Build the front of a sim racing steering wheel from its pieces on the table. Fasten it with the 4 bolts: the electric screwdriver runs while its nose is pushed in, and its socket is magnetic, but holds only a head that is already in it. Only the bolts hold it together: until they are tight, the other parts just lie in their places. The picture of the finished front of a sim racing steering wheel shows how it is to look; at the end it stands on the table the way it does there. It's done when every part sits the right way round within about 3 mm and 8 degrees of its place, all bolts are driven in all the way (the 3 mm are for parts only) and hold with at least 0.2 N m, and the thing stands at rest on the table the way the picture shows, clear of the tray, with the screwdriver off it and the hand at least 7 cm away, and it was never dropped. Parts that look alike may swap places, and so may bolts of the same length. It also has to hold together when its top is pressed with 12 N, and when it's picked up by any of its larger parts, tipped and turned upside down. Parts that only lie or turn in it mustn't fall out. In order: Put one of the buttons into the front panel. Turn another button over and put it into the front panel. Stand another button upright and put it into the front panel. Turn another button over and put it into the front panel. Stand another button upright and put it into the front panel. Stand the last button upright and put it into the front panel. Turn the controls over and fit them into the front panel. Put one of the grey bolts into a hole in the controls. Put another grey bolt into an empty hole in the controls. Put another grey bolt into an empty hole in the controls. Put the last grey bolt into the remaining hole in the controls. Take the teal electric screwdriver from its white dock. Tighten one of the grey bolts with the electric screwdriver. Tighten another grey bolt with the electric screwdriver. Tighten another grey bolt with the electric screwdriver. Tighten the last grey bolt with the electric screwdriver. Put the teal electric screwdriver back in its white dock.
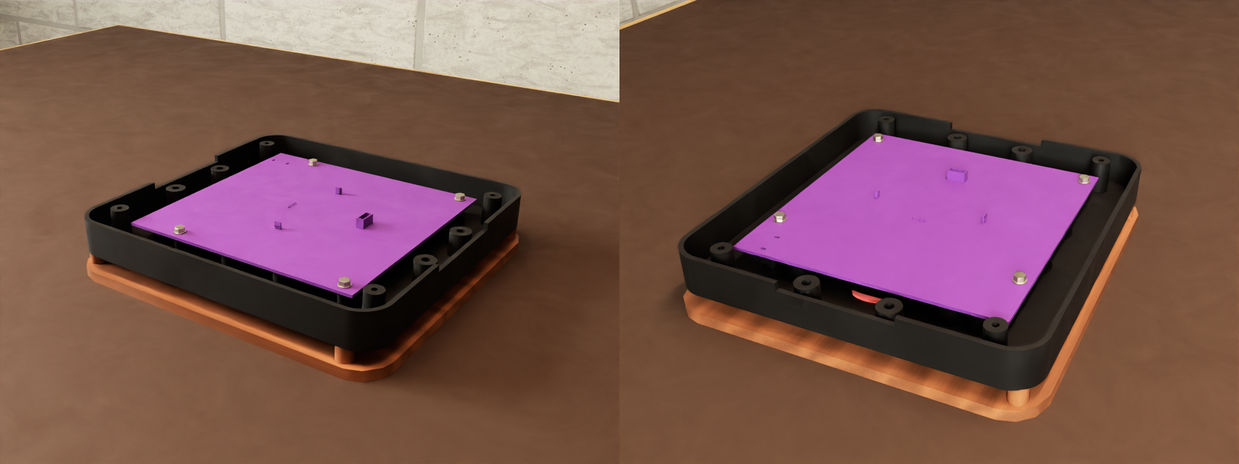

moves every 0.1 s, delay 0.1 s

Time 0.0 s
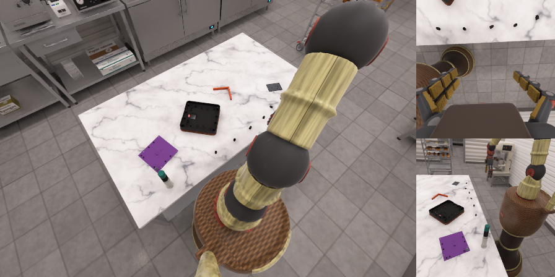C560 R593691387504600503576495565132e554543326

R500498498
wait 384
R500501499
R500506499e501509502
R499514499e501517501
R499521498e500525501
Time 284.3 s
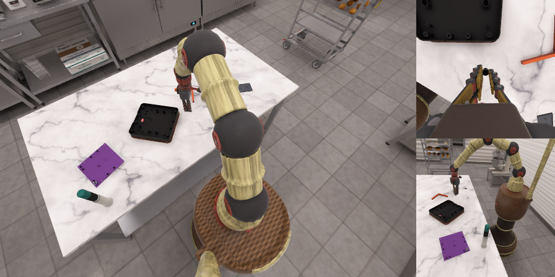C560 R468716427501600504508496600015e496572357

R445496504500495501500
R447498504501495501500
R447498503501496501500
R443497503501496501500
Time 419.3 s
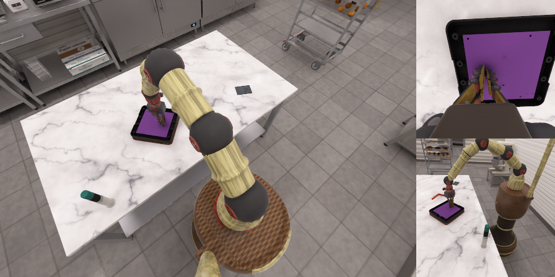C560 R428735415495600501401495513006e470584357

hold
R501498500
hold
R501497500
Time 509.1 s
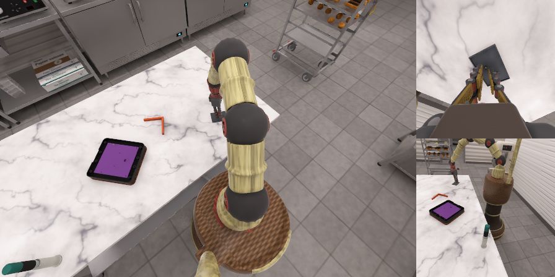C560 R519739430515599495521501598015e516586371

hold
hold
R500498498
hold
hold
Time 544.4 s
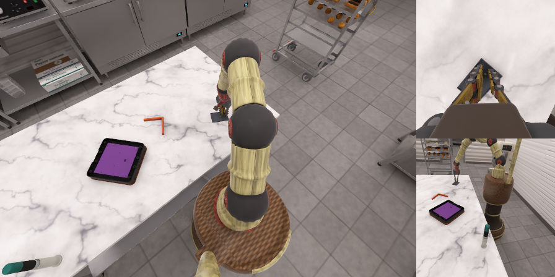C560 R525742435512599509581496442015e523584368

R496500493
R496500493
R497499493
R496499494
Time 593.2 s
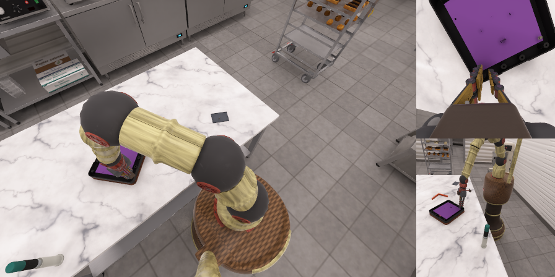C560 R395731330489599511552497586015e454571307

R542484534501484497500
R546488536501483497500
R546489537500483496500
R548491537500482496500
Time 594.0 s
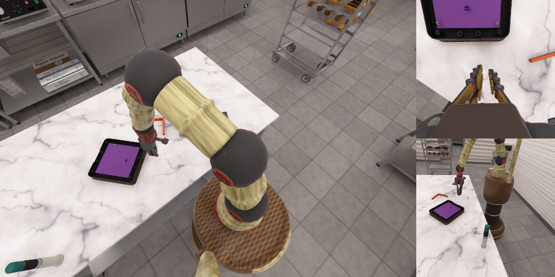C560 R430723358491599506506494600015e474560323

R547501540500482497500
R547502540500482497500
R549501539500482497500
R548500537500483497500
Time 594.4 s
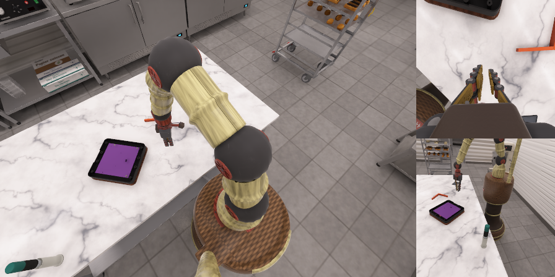C560 R448723374493600503482496598015e483561332

R548500535500483497500
R548501537500482497500
R548502539500482498500
R549503540499482498500
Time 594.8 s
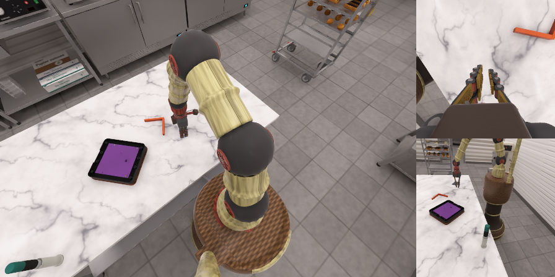C560 R467724389496600501458497591015e493563341

R548504539499482498500
R547505538499482497500
R545507537500483497500
R545509536499483498500
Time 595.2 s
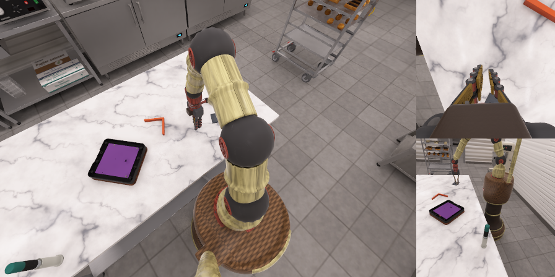C560 R485726405497600497437500578015e502567351

R545511535499482498500
R545513536499482498500
R544517534499482498500
R543520532499483498500
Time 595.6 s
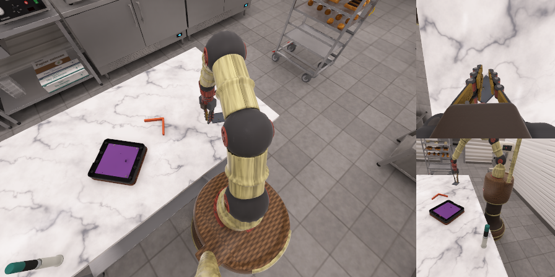C560 R503731419500600495420503560015e511575360

R539521527499485498500
R530519519499488499500
R518516512500492499500
R508511505
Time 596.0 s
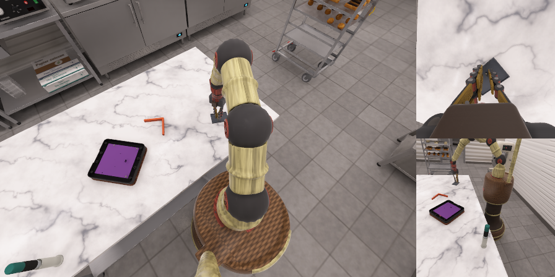C560 R517740429502600492410505544015e518585369

R501507501
hold
hold
hold
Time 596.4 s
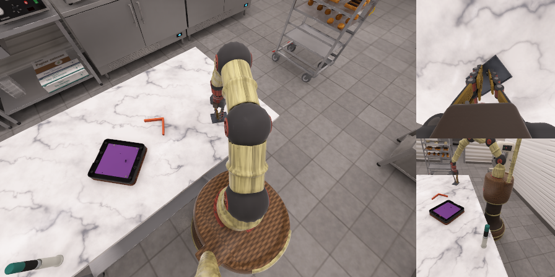C560 R518743430503600493409506542015e519589371

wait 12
R499499498
R498500498500501500500
R497501498500502500500
R497502498500503500500
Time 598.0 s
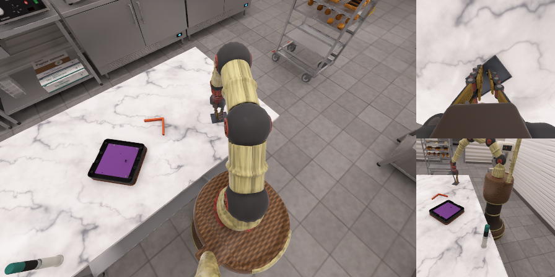C560 R518743430503600493410506543015e518589371

R498503498
R499503498500501500492
R499502499
hold
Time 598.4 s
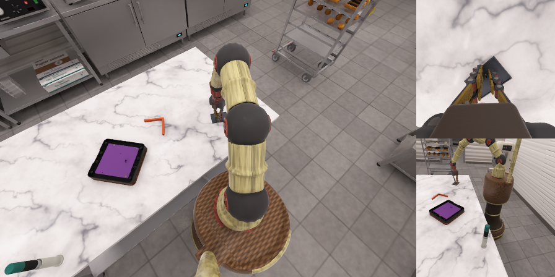C560 R517745430503600492411506545015e518590371

R500499498
hold
hold
hold
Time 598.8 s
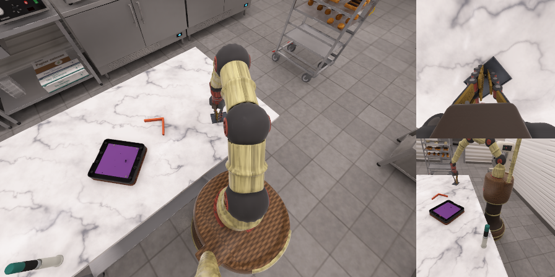C560 R517746430503600492411506545009e518591372

hold
R500498499501500500497
hold
R500498499500500500500
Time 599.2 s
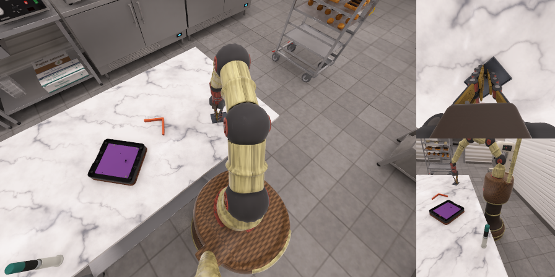C560 R517746430503600493411506545008e518590371

hold
hold
hold
hold
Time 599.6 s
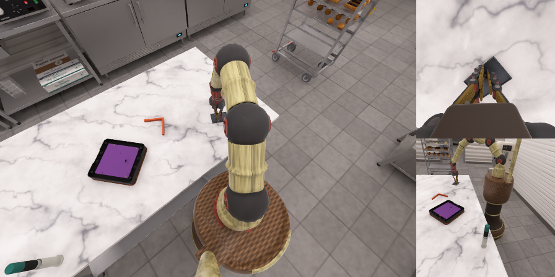C560 R517746430503600493411506545008e518591372

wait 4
R499496498
R497493497499500501500
R491489493497502502500
R485487489493504504500
R479491486491506505500
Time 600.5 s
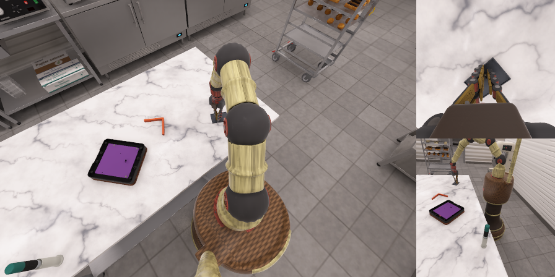C560 R516744429502600492411505545008e518589371

R478497485490506505500
R483502488492505504500
R491503493
R498502497
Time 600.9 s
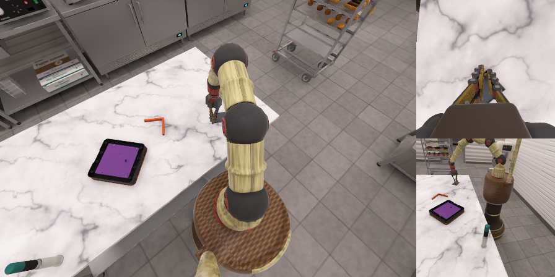C560 R507743423494598479415506552008e516591373

R500500498500500501500
hold
hold
hold
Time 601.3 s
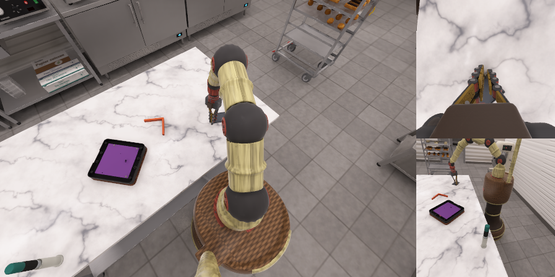C560 R507744423493597478415506552008e516592373

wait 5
R500499499
R501501499
R501502499
R501502498
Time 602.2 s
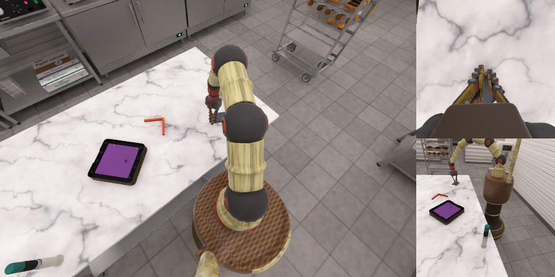C560 R507744423493597478415506552008e516592373

hold
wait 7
R500500498500500500506
hold
hold
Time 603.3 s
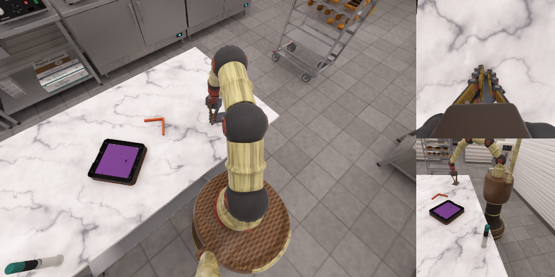C560 R507745423493597478415505552008e516593374

hold
hold
hold
hold
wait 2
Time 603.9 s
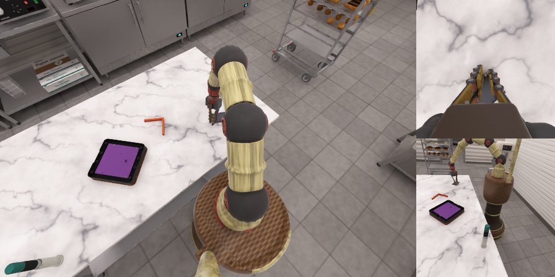C560 R507745423493597478415506552014e516593374

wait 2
R500498500
R501498501501500499500
R501497502505500498500
R502497502509500496500
R503496502513500494500
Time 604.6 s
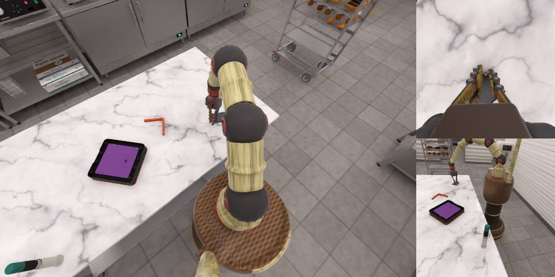C560 R507745423494597479415506552014e516592373

R502496501515500492500
R501495500517499491500
R500495500517499490500
R499495499517499491500
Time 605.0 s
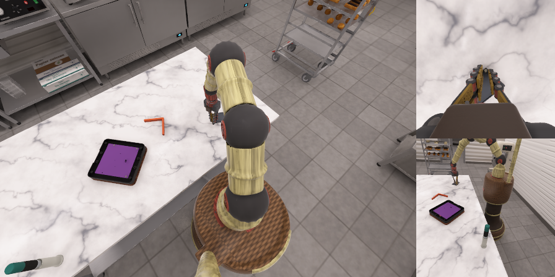C560 R508744425502600496415504553014e512586367

R498496498518500491500
R498497496518500491500
R497497496518500491500
R498497496518499491500
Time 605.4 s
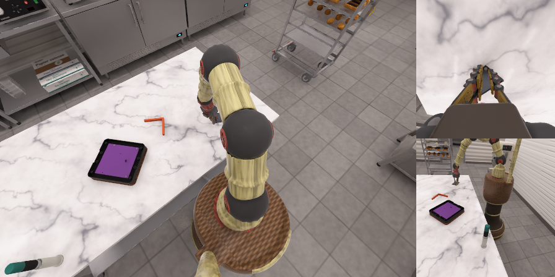C560 R509743425516596523415501553014e507584358

R498498495518499490500
R498499495517500491500
R497499497516500492500
R498498499513500494500e492517484
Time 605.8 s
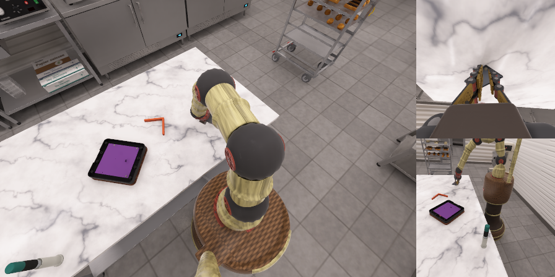C560 R508742425527586544415500552014e504591343

R499497499509499495500
hold
R501499499502500499500
hold
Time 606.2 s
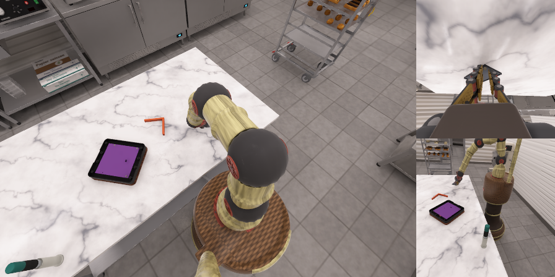C560 R508742424532578554414499552015e502596338

R500498499
hold
R500498499
hold
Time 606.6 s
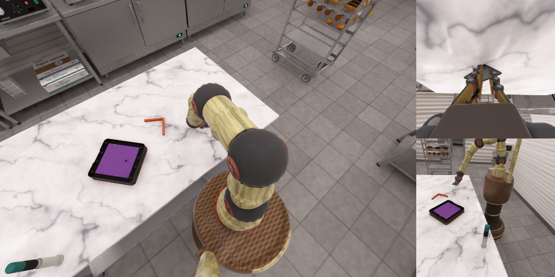C560 R508741425532577555415499552014e502596338

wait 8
R501499499
R501500499
R502502499e497503507
R502503499500500500492
R501503499
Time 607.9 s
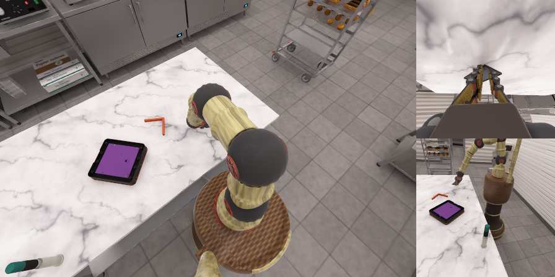C560 R508742425532577555415499552014e502597338

R500502499
hold
hold
hold
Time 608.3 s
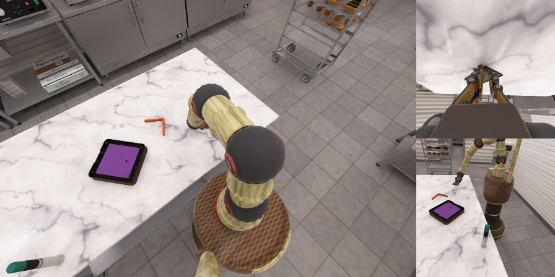C560 R508744425533577555415499552009e502598339

hold
R500499499500500501497
hold
hold
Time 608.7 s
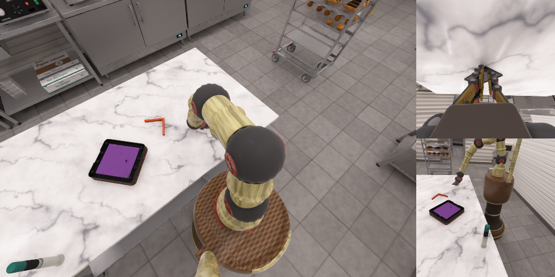C560 R508744425532577555415499552008e502598339

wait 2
R500497499
R499494499
R494488496500501502500e494488504
R487481491500503504500
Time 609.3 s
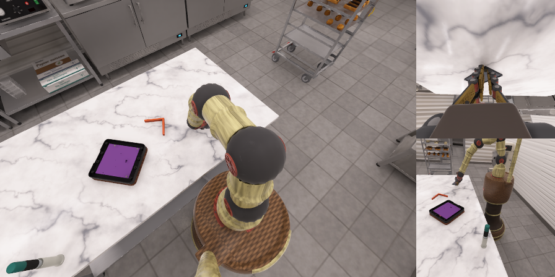C560 R508744424532577555415499552008e502598339

R476476484500505506500
R465478475499508508500
R457477472499509509500
R454479471499510510500
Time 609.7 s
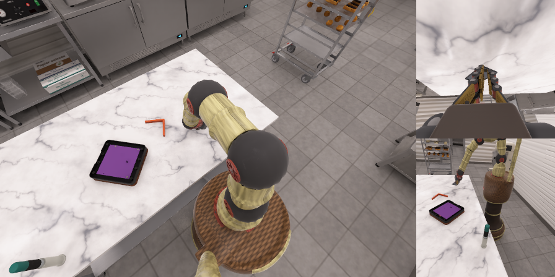C560 R499739418529580553418492557008e498591335

R454483471498510510500
R453485471498510511500
R452487472498510511500
R451488472497510510500
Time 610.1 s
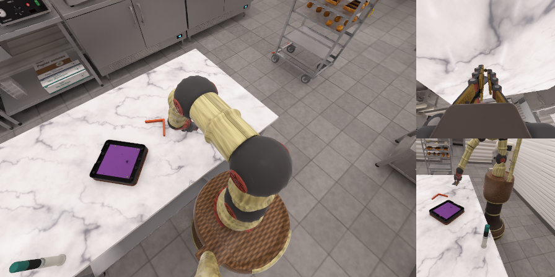C560 R481732407525584548429482568008e492583330

R451489472497511510500
R451491472497511510500
R452493471497511510500
R451493472497510510500
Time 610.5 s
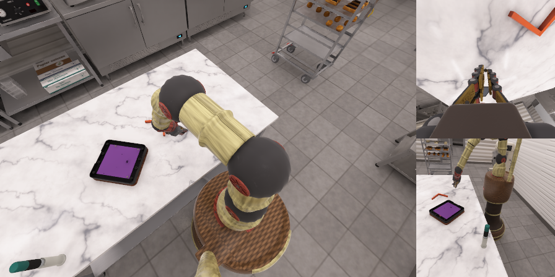C560 R464729397521588544440476577008e484578325

R451494471496511510500e482500491
R452494471496511509500
R453494471496511509500
R452492472496511509500
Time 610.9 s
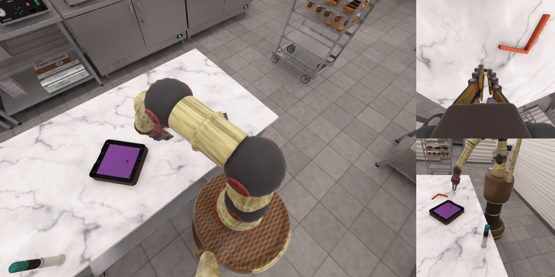C560 R442726384515592537458472586008e478576320

R451493471496511509500
R451495469495511509500
R451497468495511509500
R452498470495511509500
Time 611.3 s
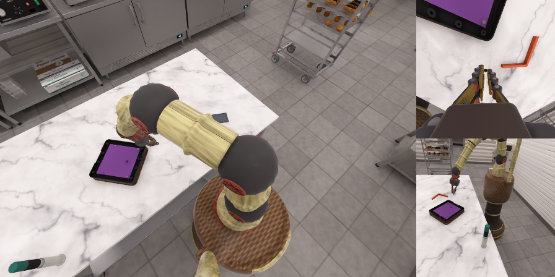C560 R422724372510595531475472593008e471576316

R452499472495512508500
R451498474495512508500
R450499474495512508500
R450501473495511508500
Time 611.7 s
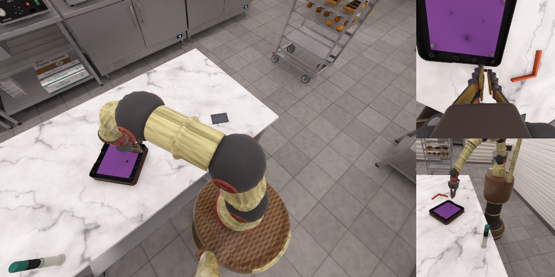C560 R402724360504597524493476597008e463579313

R451503471494511508500
R451502470494511507500e479522493
R452503470494512507500
R453505470494512507500
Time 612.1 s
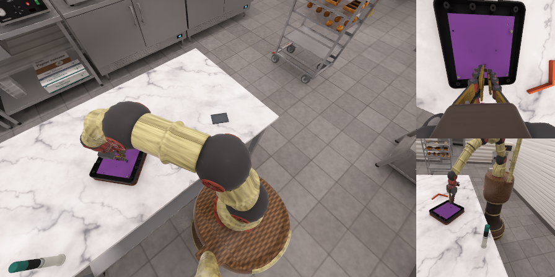C560 R385725350499598518508482598008e455584310

R455507473494512507500
R458513475494511506500
R467517479495509505500
R476516485496506505500
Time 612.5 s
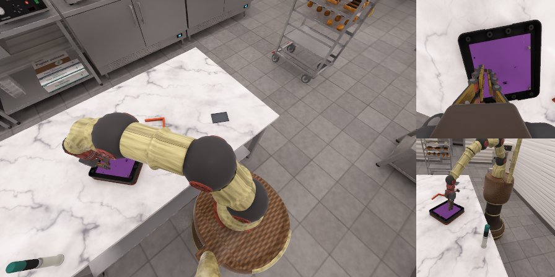C560 R364727337493599510527492596008e447591307

R488513491
R496508497499501502500
hold
R502500500
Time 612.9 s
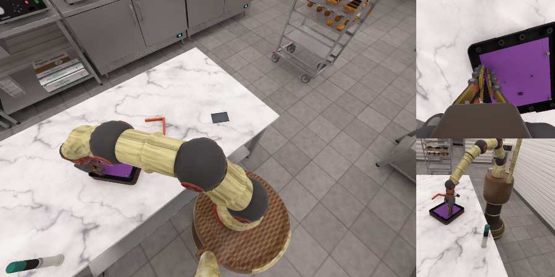C560 R357733333490599508533496594008e444596306

R501499500
hold
hold
hold
